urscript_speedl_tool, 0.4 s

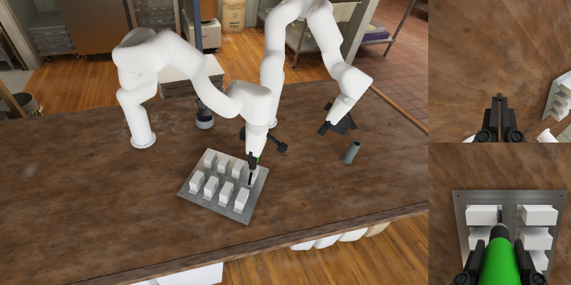R 150 671 588, 5 100 -2, -42 0 -91, 34. L 506 753 825, -44 86 -26, -49 -47 -74, 2. Camera 1624, 0 71 70, 100 0 0

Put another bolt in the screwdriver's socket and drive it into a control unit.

speedl(in_tool([0.000, -0.001, 0.001, 0.00, 0.00, 0.00]), a=5) # right
rq_move(255) # right
speedl(in_tool([-0.021, 0.135, 0.075, -0.18, -0.09, 0.93]), a=5) # left
rq_move(255) # left
